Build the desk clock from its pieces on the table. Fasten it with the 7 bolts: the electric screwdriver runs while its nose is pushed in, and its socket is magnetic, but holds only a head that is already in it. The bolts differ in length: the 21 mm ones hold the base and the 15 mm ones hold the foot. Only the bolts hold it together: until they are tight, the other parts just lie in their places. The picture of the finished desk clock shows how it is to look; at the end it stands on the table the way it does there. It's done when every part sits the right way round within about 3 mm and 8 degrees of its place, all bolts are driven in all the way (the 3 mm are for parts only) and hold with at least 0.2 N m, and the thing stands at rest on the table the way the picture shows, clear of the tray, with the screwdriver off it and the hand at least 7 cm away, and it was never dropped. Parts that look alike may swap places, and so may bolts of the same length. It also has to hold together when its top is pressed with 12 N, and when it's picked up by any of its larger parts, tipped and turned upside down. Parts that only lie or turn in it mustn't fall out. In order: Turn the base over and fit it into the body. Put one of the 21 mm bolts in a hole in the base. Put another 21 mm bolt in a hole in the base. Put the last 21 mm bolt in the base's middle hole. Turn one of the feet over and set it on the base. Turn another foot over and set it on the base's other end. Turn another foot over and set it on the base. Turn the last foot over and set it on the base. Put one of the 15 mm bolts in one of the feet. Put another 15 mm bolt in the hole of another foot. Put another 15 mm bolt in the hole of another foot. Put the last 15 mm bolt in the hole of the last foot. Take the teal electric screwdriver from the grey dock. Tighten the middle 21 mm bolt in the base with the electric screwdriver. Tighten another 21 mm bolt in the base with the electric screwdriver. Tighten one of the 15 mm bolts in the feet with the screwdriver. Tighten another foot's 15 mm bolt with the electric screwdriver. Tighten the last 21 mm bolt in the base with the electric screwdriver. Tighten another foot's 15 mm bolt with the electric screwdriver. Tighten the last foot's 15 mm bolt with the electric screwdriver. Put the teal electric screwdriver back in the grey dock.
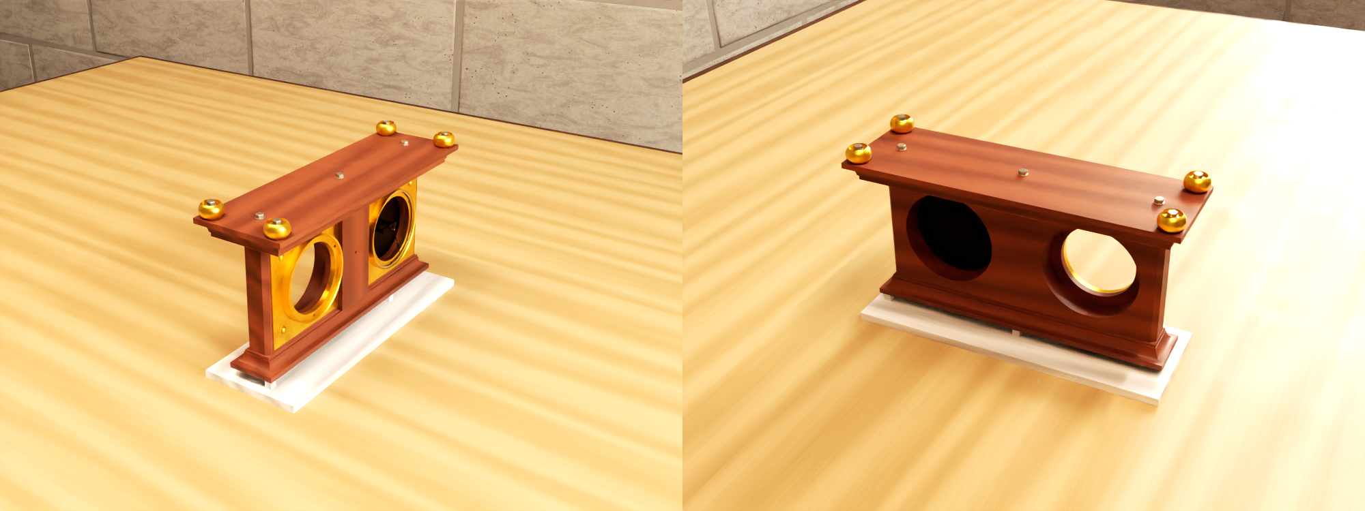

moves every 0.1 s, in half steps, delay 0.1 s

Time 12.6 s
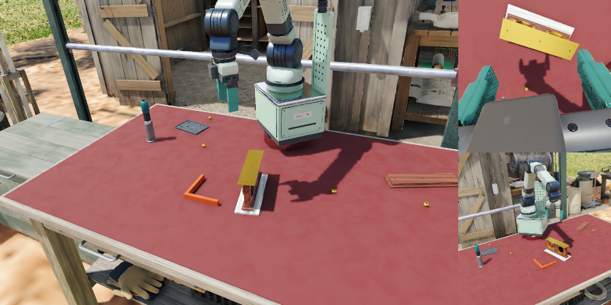C530 R494603500500600500471500596094e529515567

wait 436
R509504496500494500500
R520512489500486500500
R539522481500474500500
R556530475500464500500
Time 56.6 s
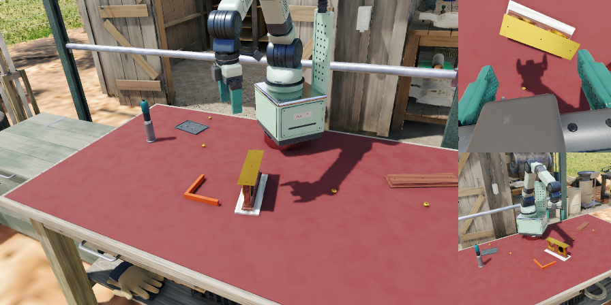C530 R497604498500600500464500593094e529515567

R575538470500454500500
R589546469500446500500
R594548472500444500500
R599550475500442500500
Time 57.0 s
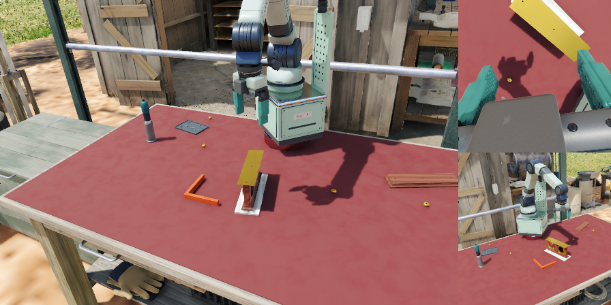C530 R514613492500600500434500575094e532517563

R595548478500444500500
R596548482500442500500
R595548486500442498500
R596548490500444498500
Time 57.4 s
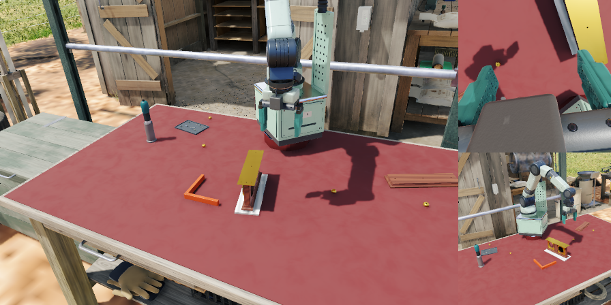C530 R534624487500600501409500541094e535520556

R596550496500444500500
R598550500498442500500
R600550505500442500500
R598548508500442500500
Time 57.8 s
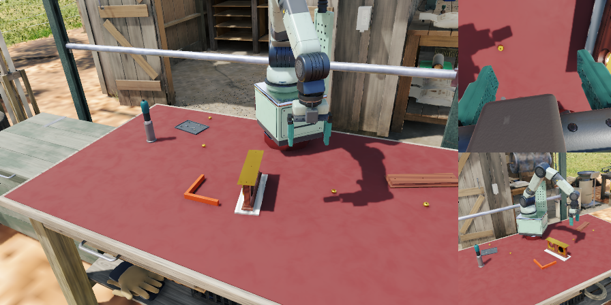C530 R555634487500600500400500499094e540524550

R597548512500442500500
R596548517500442498500
R596550523500442498500
R595550527500442500500
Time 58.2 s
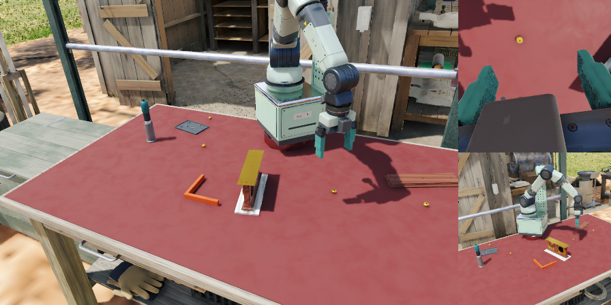C530 R576644489500600500409500458094e547529543

R594550532500442500500
R592548534500444500500
R591548536500444500500
R590550543500442498500
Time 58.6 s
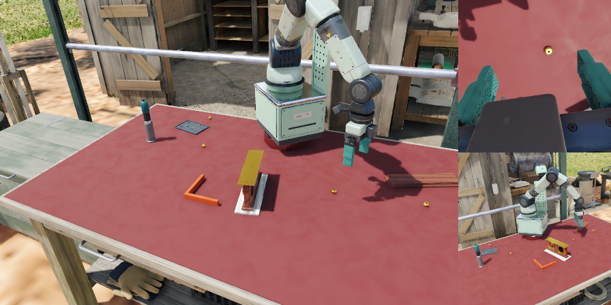C530 R596655496499600501435500424094e556536537

R585548546500442498500
R583548548500442500500
R573542547500450500500
R559536542500458500500
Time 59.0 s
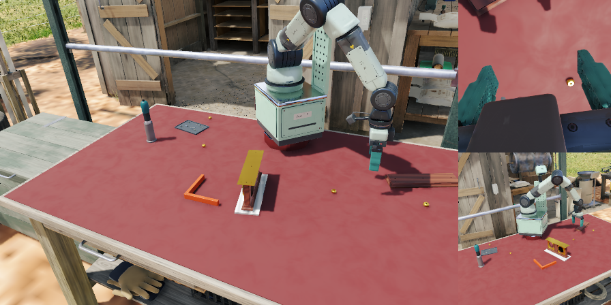C530 R613666506499600501472500404094e568543533

R545526533500468500500
R529518520500478500500
R514508509500490498500
hold
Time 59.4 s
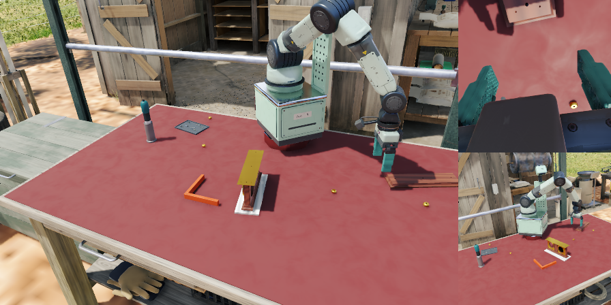C530 R622671512499600501493500400094e575548532

R500500500500500500500
R500500500
hold
hold
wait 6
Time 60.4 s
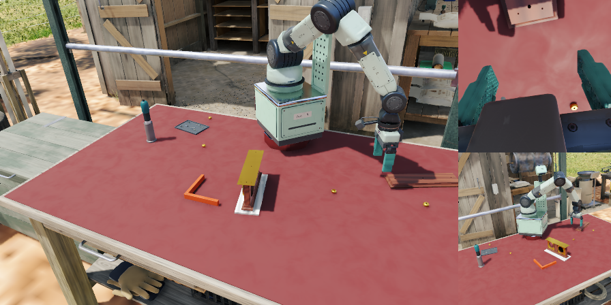C530 R622671512500600500493500400094e576548532

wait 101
R506508499
R514520497
R524538496
R534554496500498500495
R534560496
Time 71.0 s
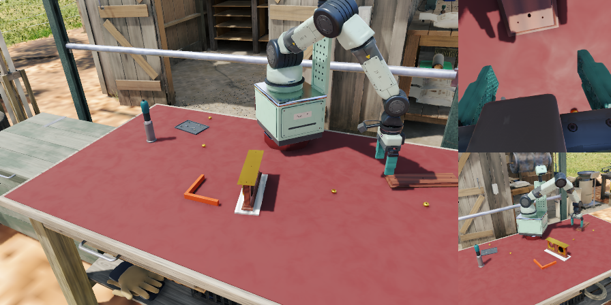C530 R625675511500600501493501400094e579552530

R524560496498500500492
R514546497
R506532499
R502514500
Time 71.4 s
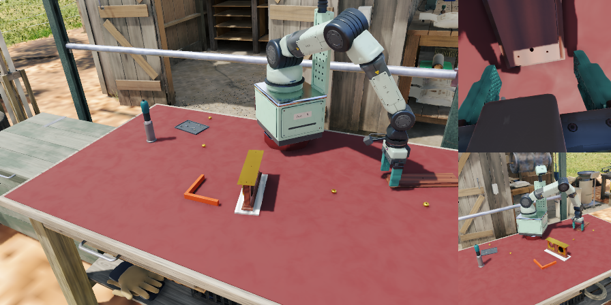C530 R630687511499600500493500400086e586562528

R500506500
hold
hold
hold
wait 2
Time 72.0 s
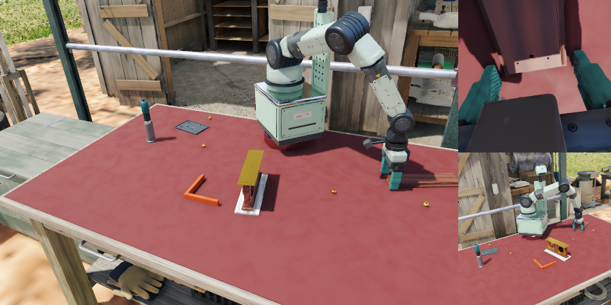C530 R630689511499600500493500400086e587563528

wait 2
R500502500
R500506500
R500508500
R500506500
R500504500
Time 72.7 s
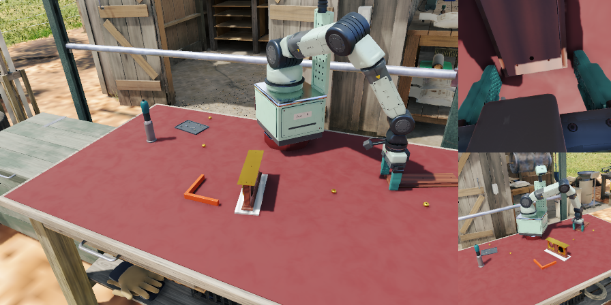C530 R630690511499600500493500400086e587564528

R500504500
R500504500
R500500500
hold
hold
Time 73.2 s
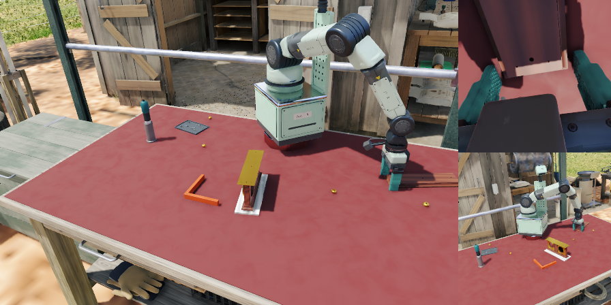C530 R630690511499600500493500400086e587565528

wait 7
R500500500500500500497
hold
hold
R500500500500500500497
R500500500500500500497
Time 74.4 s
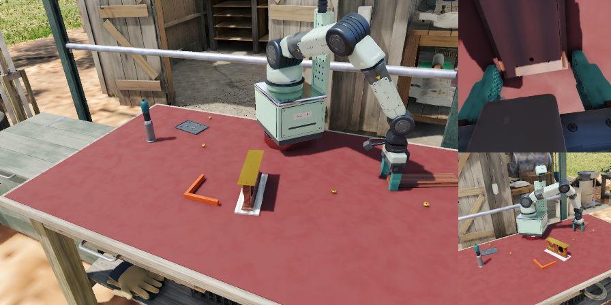C530 R630690511499600500493500400082e587565528

hold
R500500500500500500497
hold
R500500500500500500497
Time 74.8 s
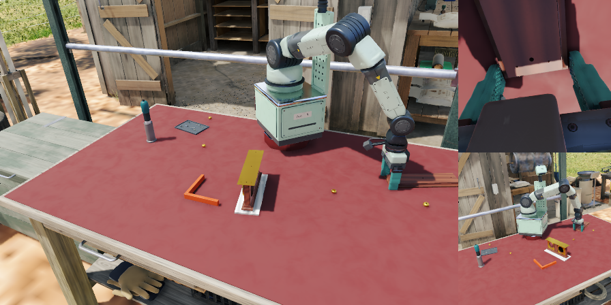C530 R630690511499600500493500400077e587565528

hold
R500500500500500500497
hold
R500500500500500500497
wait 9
R498494500
R494486501
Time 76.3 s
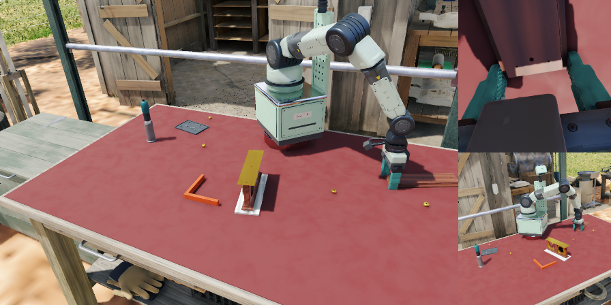C530 R630690511499600500493500400073e587565528

R482470500
R467456501
R453440503
R446430505
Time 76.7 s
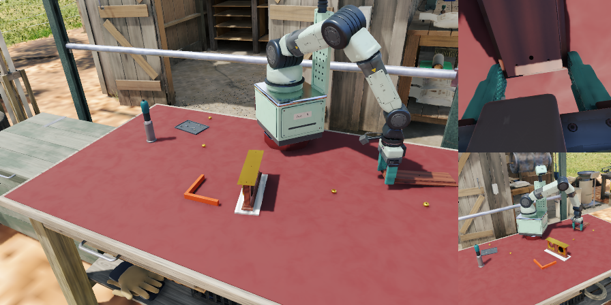C530 R625683511499600500494500400073e584559529

R443426503
R447426502502500500497
R451422503
R454420505
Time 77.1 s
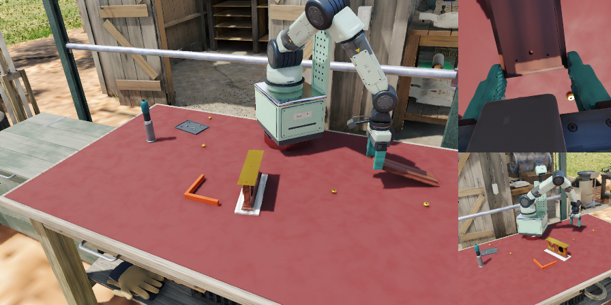C530 R614667512500600500494500400073e572545533

R460416503
R467414501
R484412502501500504500
R502414500500500510500
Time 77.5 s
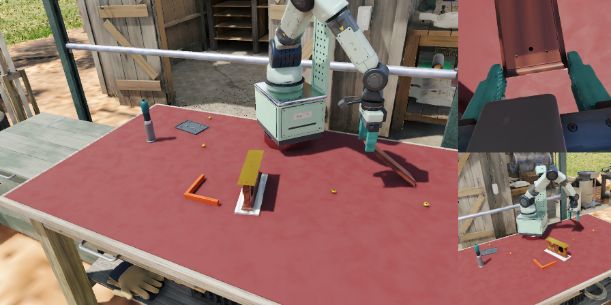C530 R606649513499600500494500400073e560532540

R530428497500500516500
R554446495501500522500
R575468495502500524500
R583486493501500520500
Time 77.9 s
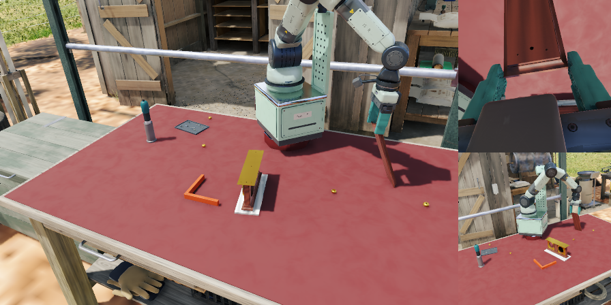C530 R614635512486599501494500400073e564528546

R581496495501500512500
R571502496499502506500
R555502497500504502500
R538500497500510500500
